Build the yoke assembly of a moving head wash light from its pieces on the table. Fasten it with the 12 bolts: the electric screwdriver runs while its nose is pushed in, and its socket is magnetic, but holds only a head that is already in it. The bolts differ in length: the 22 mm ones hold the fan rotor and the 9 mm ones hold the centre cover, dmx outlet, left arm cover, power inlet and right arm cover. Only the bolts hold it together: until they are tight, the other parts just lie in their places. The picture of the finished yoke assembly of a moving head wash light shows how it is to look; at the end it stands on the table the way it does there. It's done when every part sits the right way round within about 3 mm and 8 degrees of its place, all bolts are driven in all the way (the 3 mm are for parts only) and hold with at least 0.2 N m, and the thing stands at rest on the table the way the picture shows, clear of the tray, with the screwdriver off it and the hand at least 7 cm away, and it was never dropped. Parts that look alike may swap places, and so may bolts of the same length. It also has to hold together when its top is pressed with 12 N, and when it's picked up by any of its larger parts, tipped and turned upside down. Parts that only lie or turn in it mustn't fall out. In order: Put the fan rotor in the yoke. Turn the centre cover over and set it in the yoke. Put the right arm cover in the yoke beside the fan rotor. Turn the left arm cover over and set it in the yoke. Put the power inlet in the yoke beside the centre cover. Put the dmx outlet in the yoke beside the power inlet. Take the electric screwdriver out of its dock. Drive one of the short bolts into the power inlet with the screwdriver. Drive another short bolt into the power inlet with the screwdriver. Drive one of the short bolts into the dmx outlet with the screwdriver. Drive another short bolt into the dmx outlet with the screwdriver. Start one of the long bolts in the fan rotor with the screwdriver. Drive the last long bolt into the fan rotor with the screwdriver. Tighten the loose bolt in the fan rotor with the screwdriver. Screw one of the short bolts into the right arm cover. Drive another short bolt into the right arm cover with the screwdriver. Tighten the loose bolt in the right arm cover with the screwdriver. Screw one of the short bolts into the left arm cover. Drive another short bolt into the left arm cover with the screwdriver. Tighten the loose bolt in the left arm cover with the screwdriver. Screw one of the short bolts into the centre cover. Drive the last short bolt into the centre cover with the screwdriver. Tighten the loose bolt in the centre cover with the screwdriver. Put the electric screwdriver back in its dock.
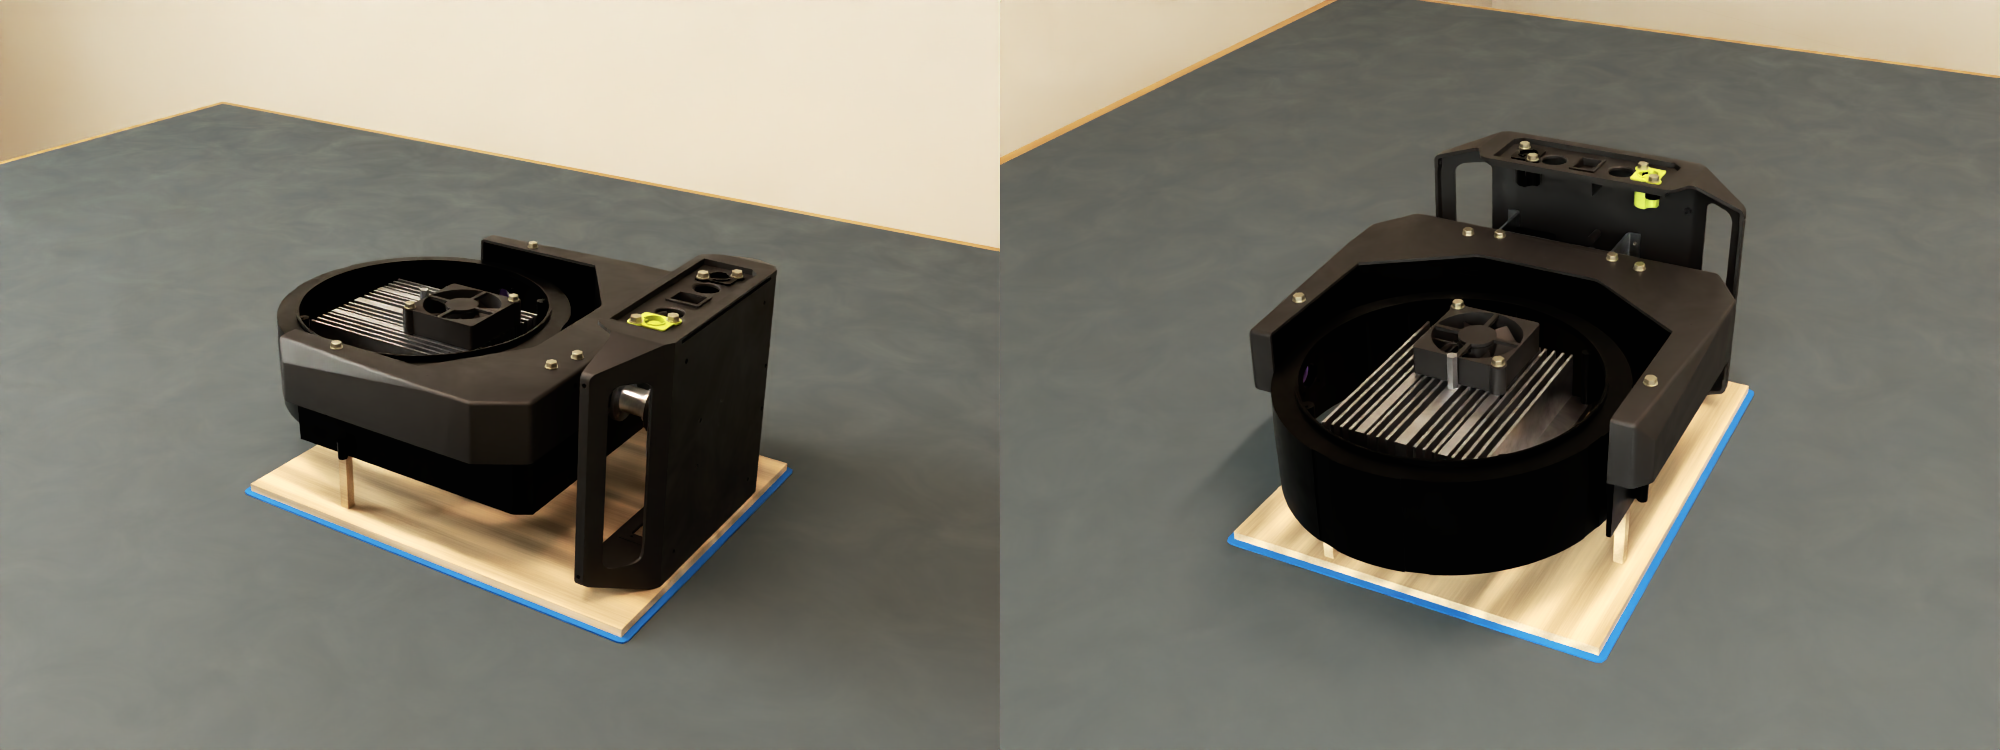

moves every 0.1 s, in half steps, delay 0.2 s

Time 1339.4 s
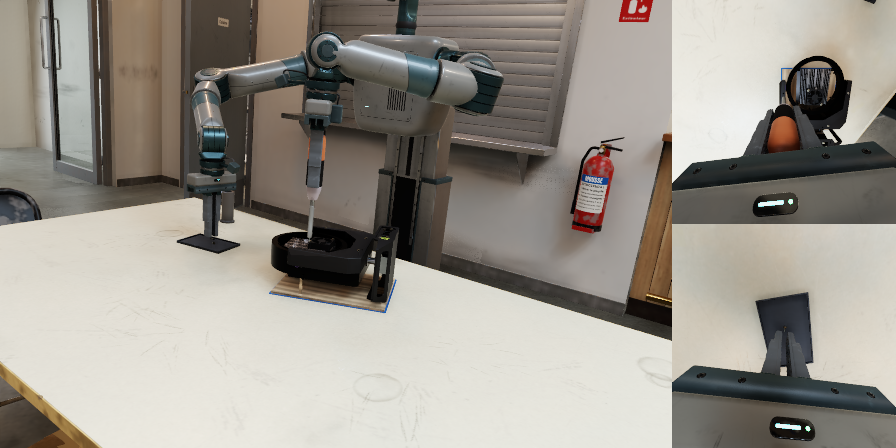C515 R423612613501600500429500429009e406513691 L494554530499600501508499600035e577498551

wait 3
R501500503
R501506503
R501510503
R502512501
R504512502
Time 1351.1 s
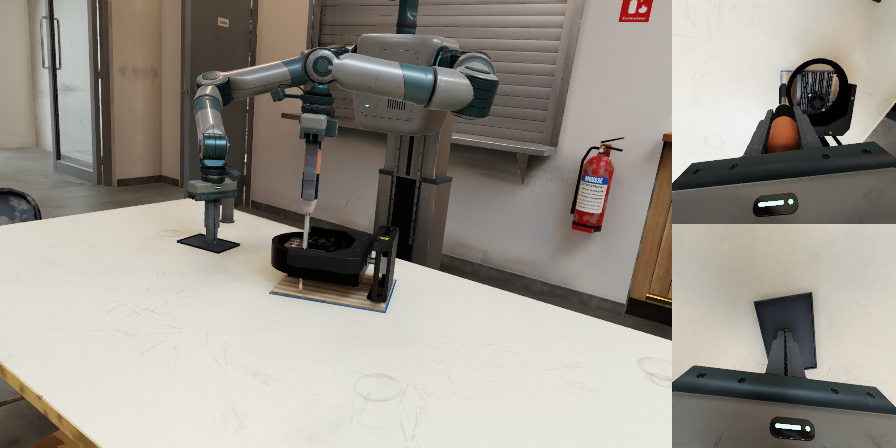C515 R423617614500600500429500429001e407516690 L492561530498600501508499600035e575500552

hold
hold
L504510500
hold
L504510502
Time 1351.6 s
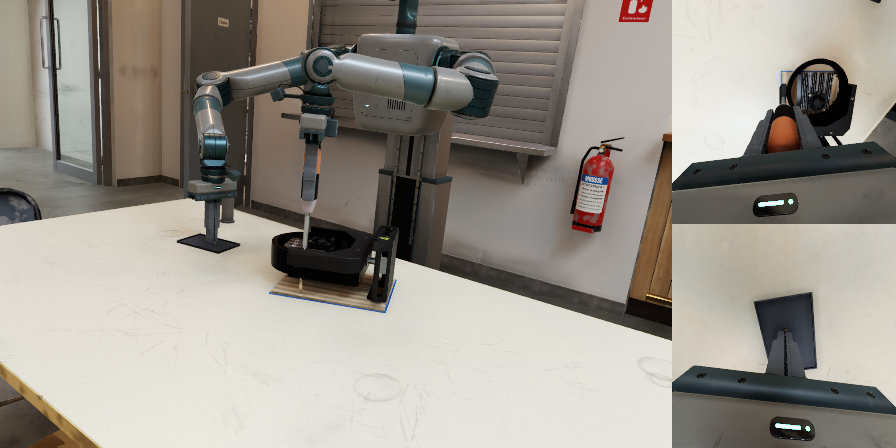C515 R423617614500600500429500429001e407516690 L492561530498600501508499600035e575500552

hold
hold
hold
L504510502
hold
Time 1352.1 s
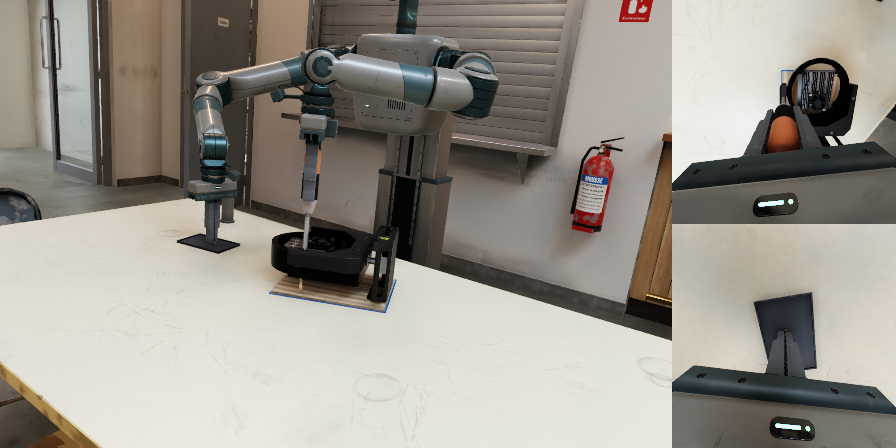C515 R423617614500600500429500429001e407515690 L492562530499600501507500600035e575500552

hold
hold
hold
hold
hold
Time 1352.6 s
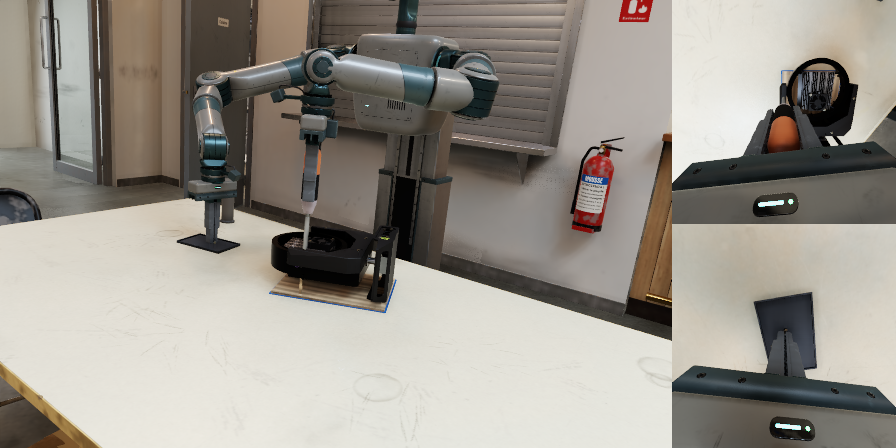C515 R423617614500600500429500429001e407515690 L492562530498600501508500600035e575501552

hold
hold
hold
hold
L504508502
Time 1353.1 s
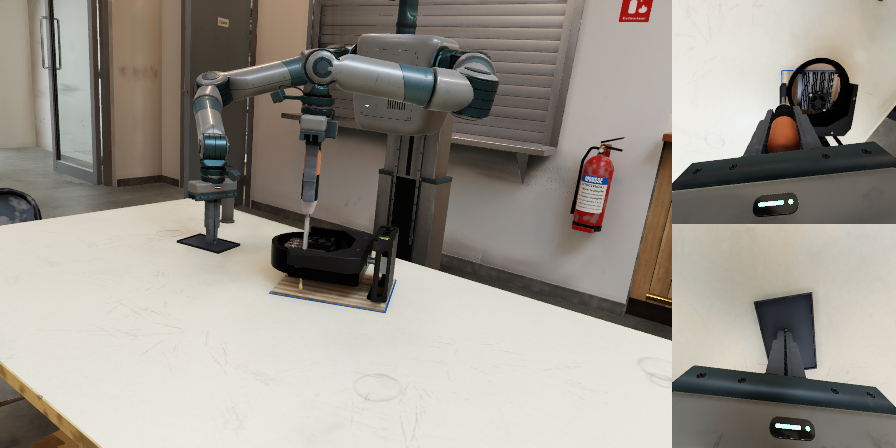C515 R423617614500600500429500429001e407515690 L492562530498600501508500600035e575501552

L504510502
hold
hold
hold
L503510503
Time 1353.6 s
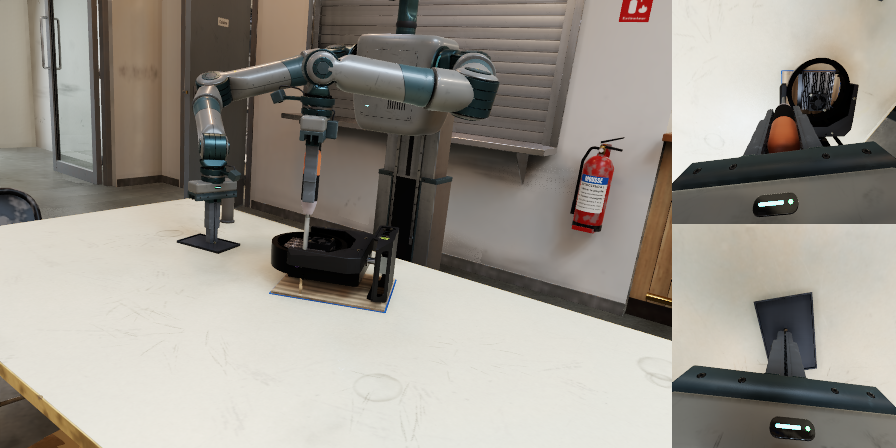C515 R423617614500600500429500429001e407515690 L492562530498600501508500600035e576501552

hold
hold
hold
hold
hold
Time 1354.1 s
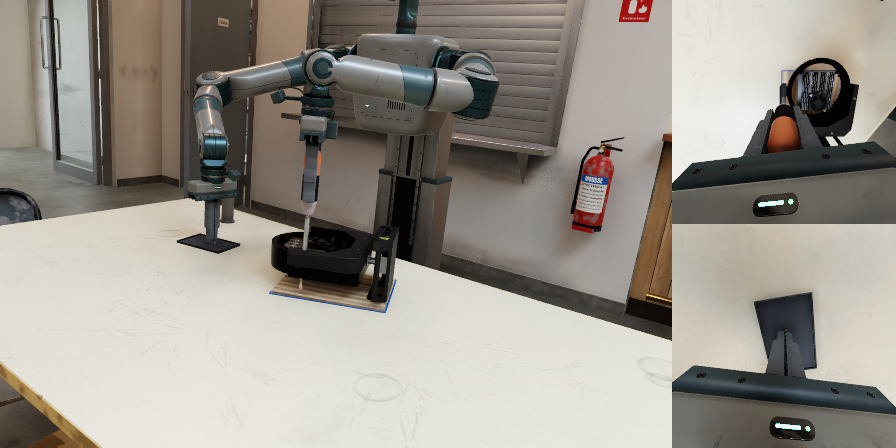C515 R423617614500600500429500429001e407515690 L492562530498600500507500600035e576501552

hold
hold
hold
L504508502
R502490501 L504500502
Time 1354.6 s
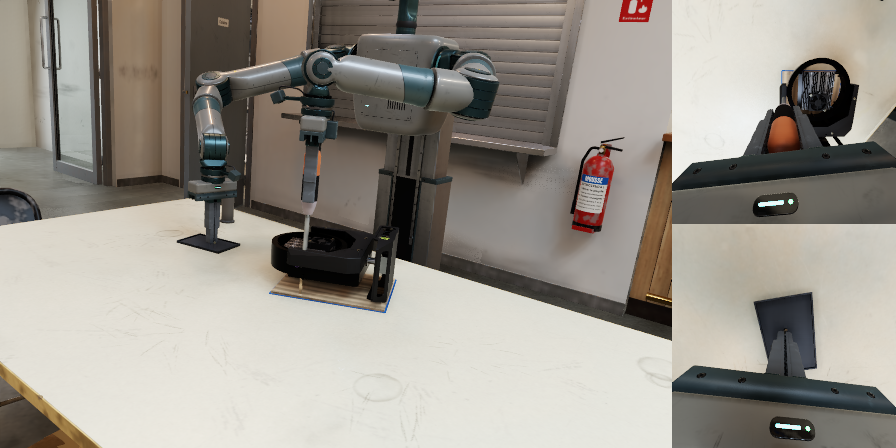C515 R423617614500600500429500429001e407515690 L492562530498600500507500600035e575501552

R501482503 L505492502
R497468501 L503482503
R497462501 L505474504
R497464501 L509458504
R499474502 L518440504
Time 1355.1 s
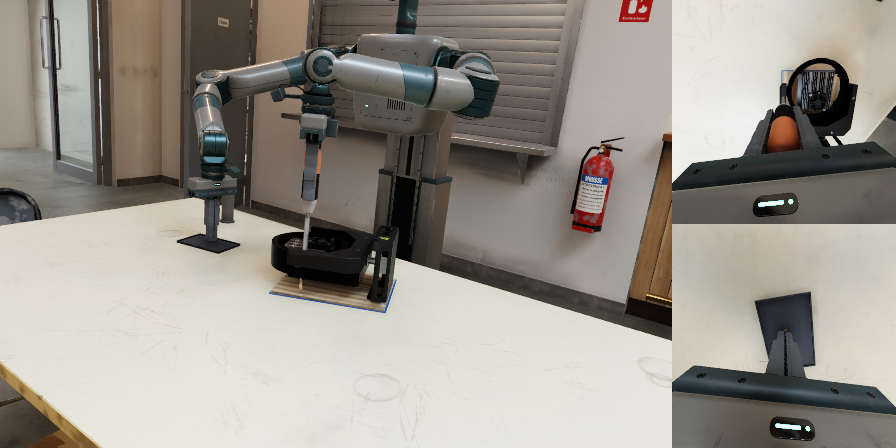C515 R423614614500600500429500429001e406514691 L492561530498600500508500600035e576500552

R499484502 L533440504
L550450505
L573468509
L590482515
L604492519
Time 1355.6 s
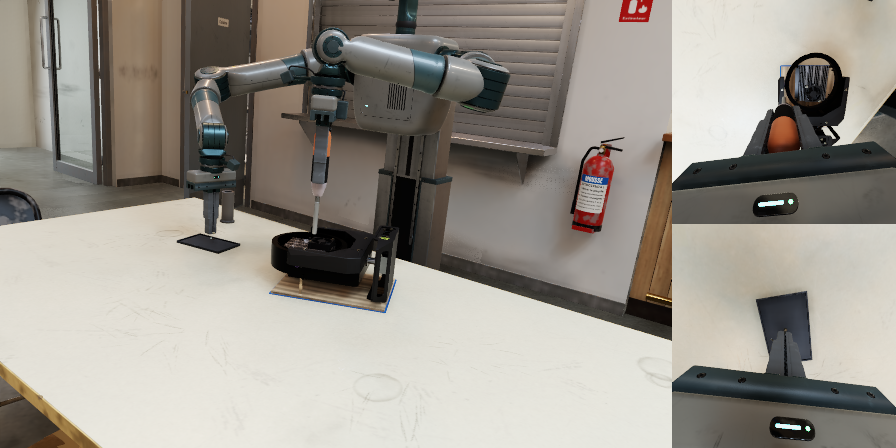C515 R422610614500600500429500429001e405512692 L499551531498600500508500600035e583495550

L605498521
L593506518
L574512516
L550516510
L533514509
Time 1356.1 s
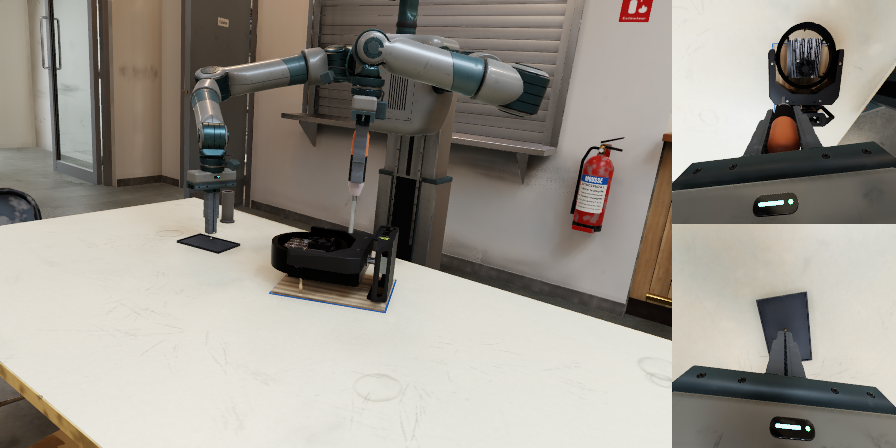C515 R422610614500600500429500429001e405512692 L519552534498600500508500600035e603497549

L517508506
hold
hold
hold
hold
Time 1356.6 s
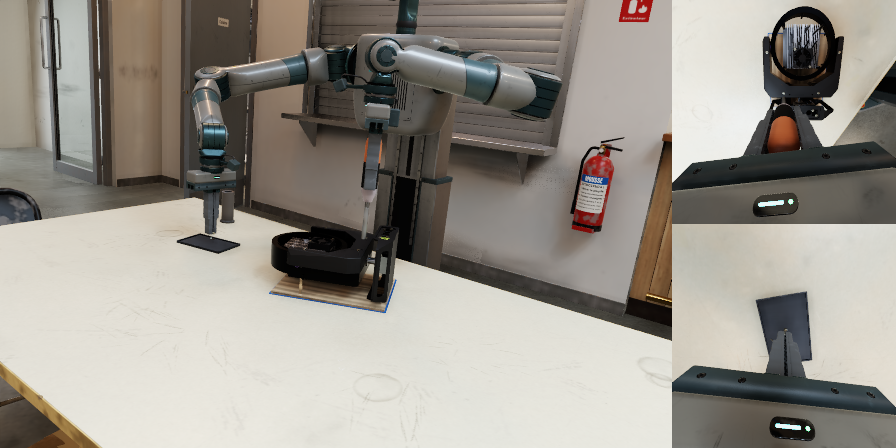C515 R422610614500600500429500429001e405512692 L523554535499600501508499600035e608498549

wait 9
L501498503
L498504504
L494512504
L490520507
L489522506
L491518505
L494510504
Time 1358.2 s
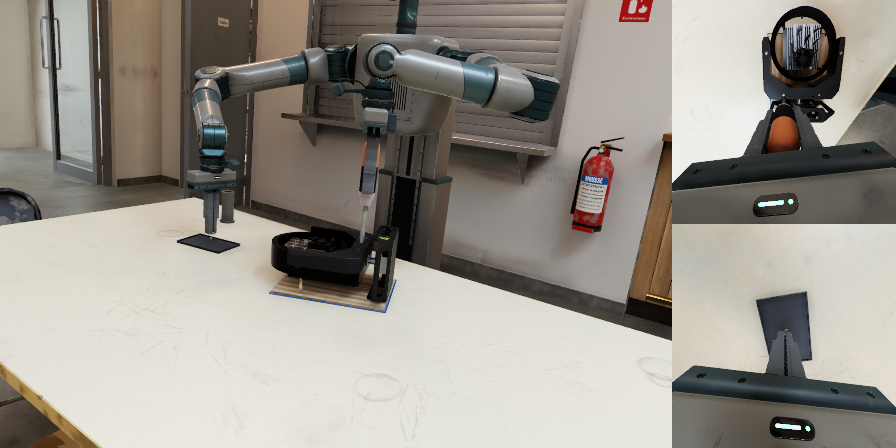C515 R422610614500600500429500429001e405512692 L522558535499600501508499600035e606500549

hold
L500498504
hold
hold
hold
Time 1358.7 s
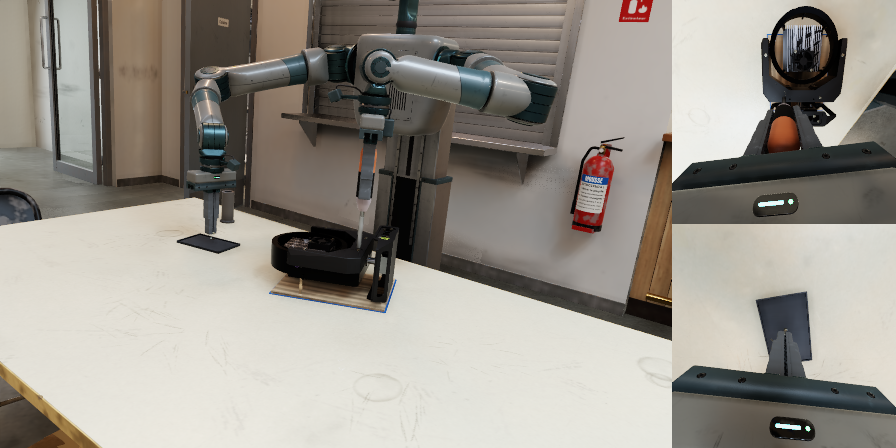C515 R422610614500600500429500429001e405512692 L521560535499600501508500600035e606501549

hold
L500498500
L500502500
L501506498
L500508500
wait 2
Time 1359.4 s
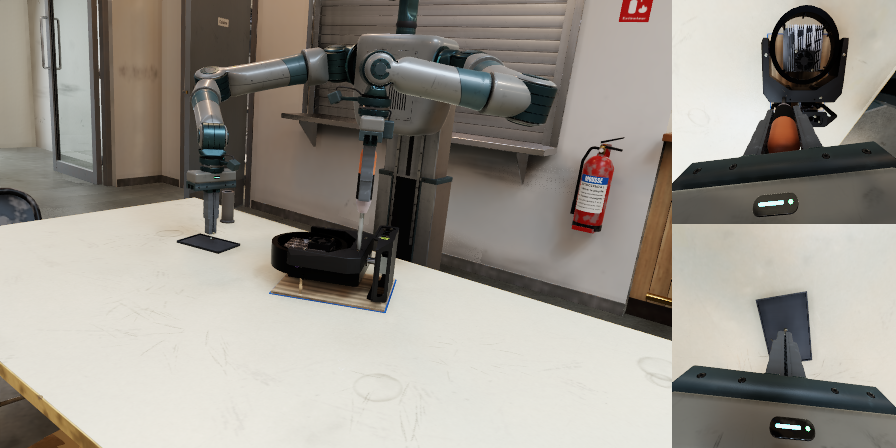C515 R422610614500600500429500429001e405512692 L521561535499600501508499600035e606501550

hold
hold
hold
hold
L502502501
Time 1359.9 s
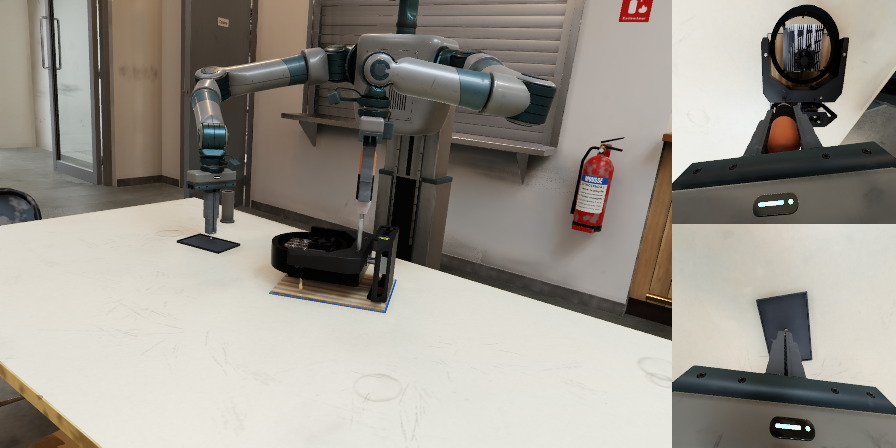C515 R422610614500600500429500429001e406512692 L521561535499600501508499600035e605501550

L502504501
L502506501
L500508500
hold
hold
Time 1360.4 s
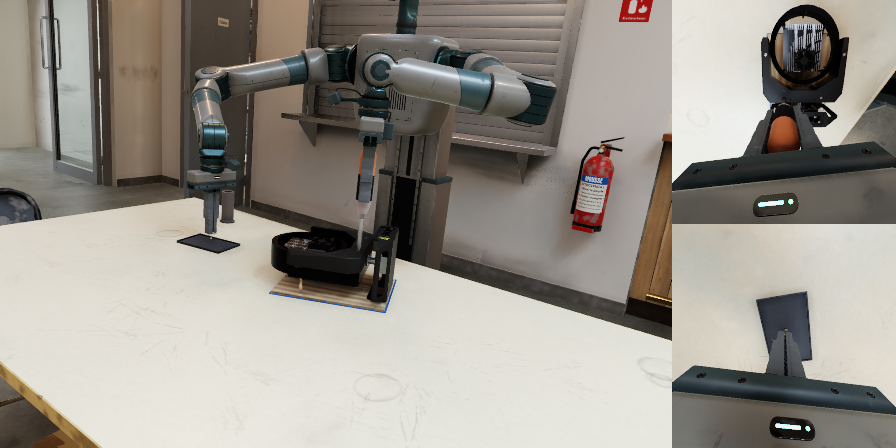C515 R422610614500600500429500429001e406512692 L521561535499600501508499600035e606502550

L502506501
L502506501
hold
L502506501
L500508500
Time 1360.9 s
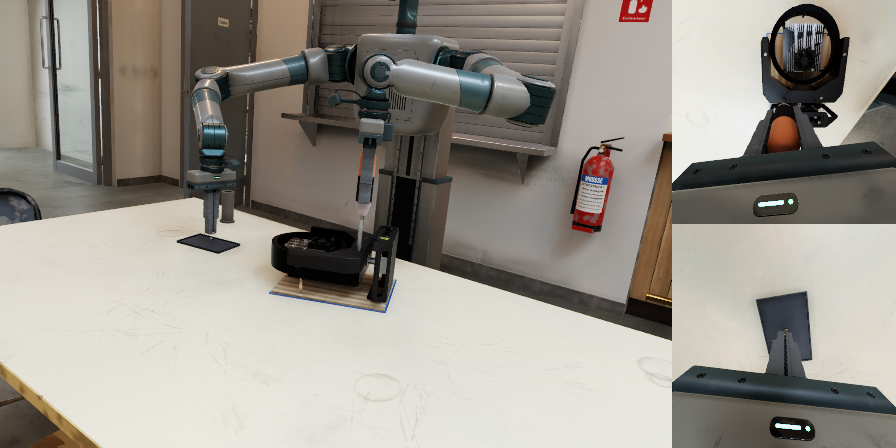C515 R422610614500600500429500429001e406512692 L521562535499600501508499600035e605502550

hold
hold
hold
L502508501
hold
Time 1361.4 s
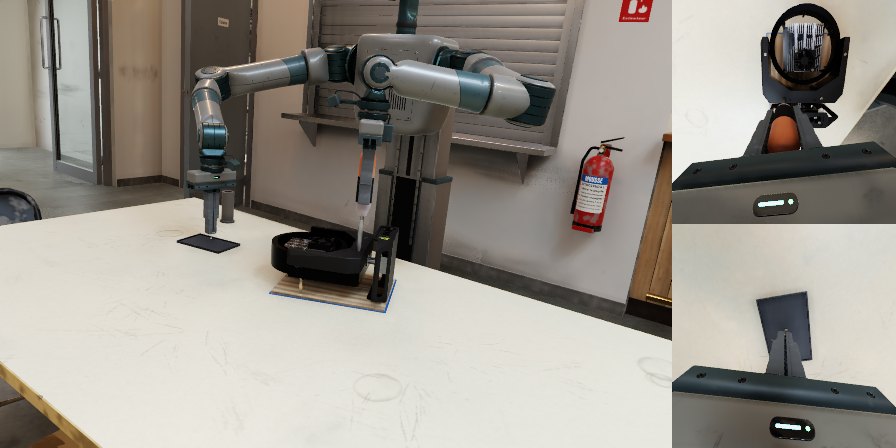C515 R422610614500600500429500429001e406512691 L521562535499600501508499600035e605502550

hold
hold
L500508500
hold
hold
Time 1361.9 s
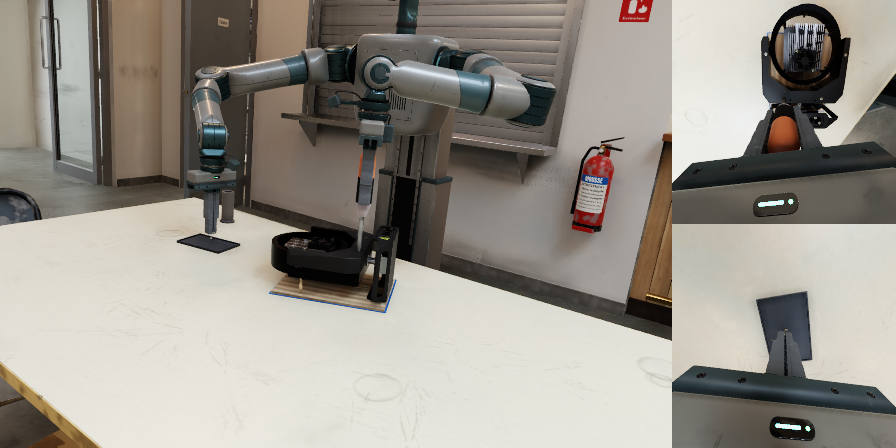C515 R422610614500600500429500429001e406512691 L521562535499600501507499600035e605502550

L502508501
hold
hold
hold
hold
hold
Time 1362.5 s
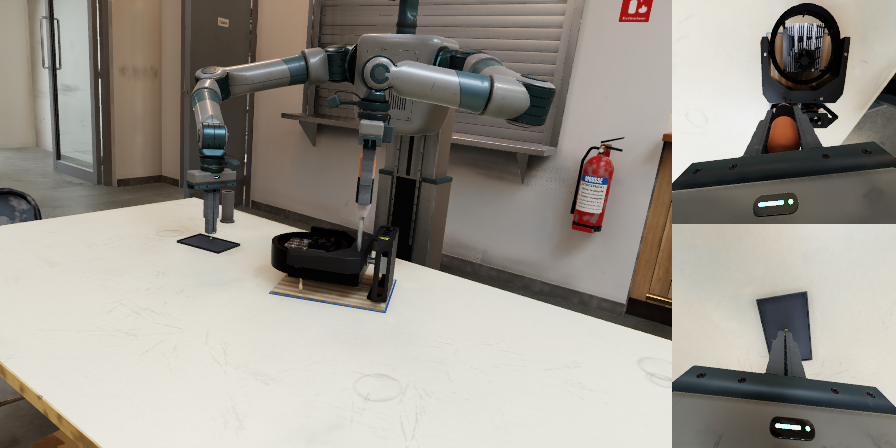C515 R422610614500600500429500429001e406512691 L521562535499600501508499600035e605502550

hold
L500510500
hold
L500508500
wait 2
L502508501
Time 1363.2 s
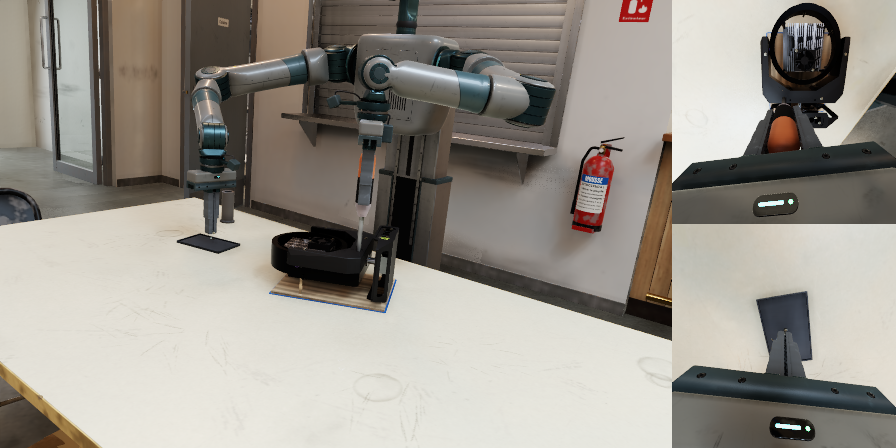C515 R422610614500600500429500429001e406512691 L521562535499600501508499600035e605502550

hold
hold
hold
hold
Le493538506
hold
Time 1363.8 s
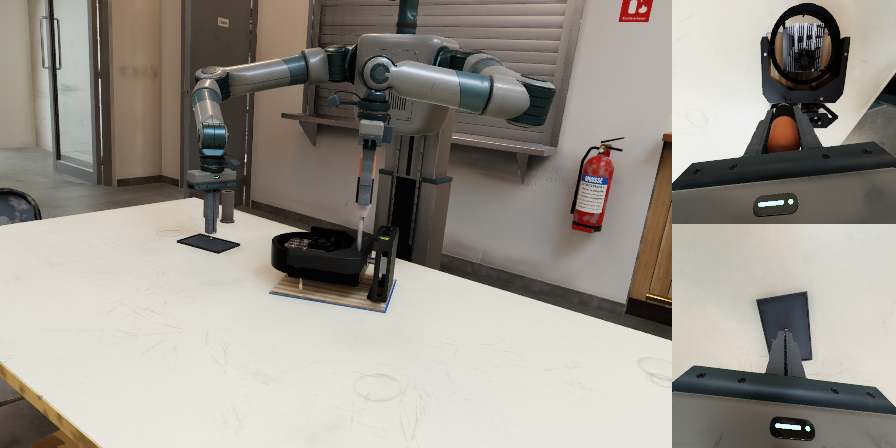C515 R422610614500600500429500429001e406512691 L521562535499600501508499600035e605502550

hold
hold
hold
hold
hold
hold
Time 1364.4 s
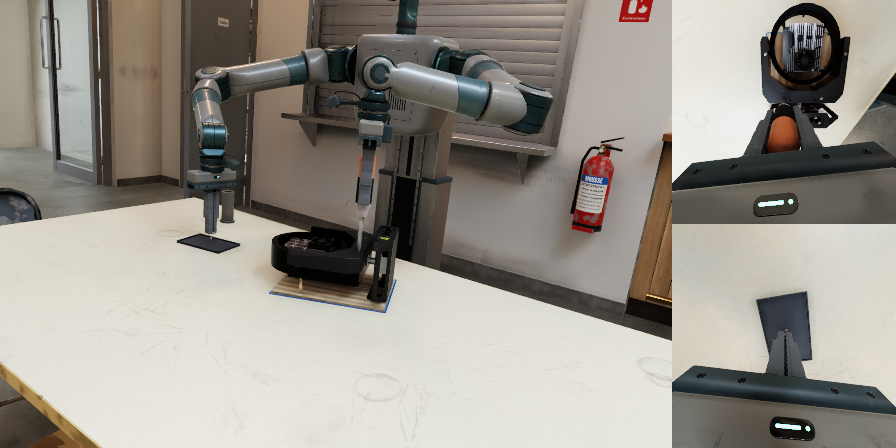C515 R422610614500600500429500429001e405512691 L521562535499600501508499600035e605506550

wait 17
R502496501499498497500 L502504501
R503488499494498493500 L501498498
R506478496489496486500 L501488498
R510464493479496477500 L500476500
R511448490471494467500 L498466505
R510432487463492457500 L491450509498500504500
R507420484458490452500 L476446518503500508500
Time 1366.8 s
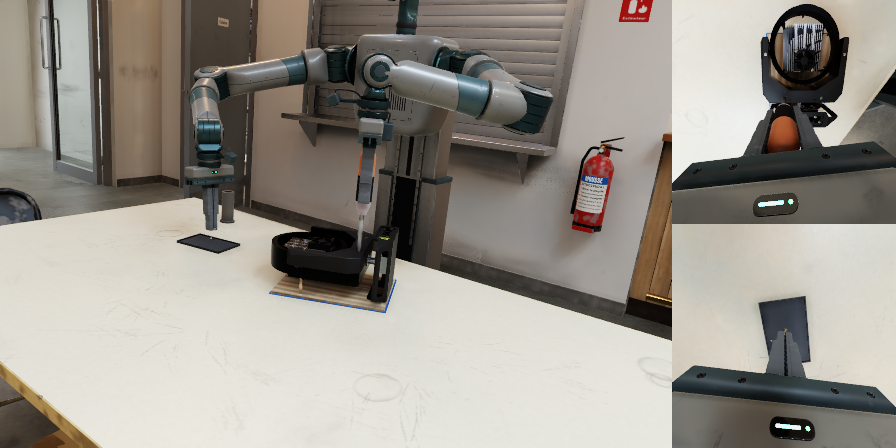C515 R424605612511599491431501427001e403511699 L521560535499600502508499600035e604505550

R507418484455490449500 L457454531508500510500
R504418482454492451500 L432470548513500515500
R503422484459492455500 L409484564514500517500
R504428486463492461500 L395490577517500521500
R505438489471494467500 L390490586518500524500
